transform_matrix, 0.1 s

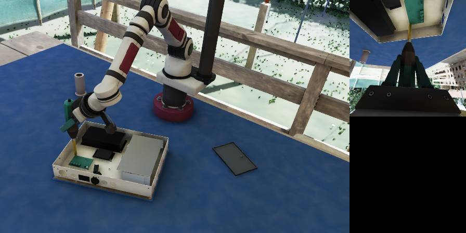R 460 -100 145, 1 -67 -75, 100 3 -1, 34. Camera 969 546 768, -71 -39 -58, -54 84 9
matrix: -0.033 0.999 0.013 0.460 0.745 0.033 -0.667 -0.100 -0.667 -0.012 -0.745 0.145; gripper: 0.034

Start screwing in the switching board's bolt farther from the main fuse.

matrix: -0.027 0.999 0.019 0.461 0.744 0.033 -0.667 -0.100 -0.667 -0.004 -0.745 0.145; gripper: 0.000
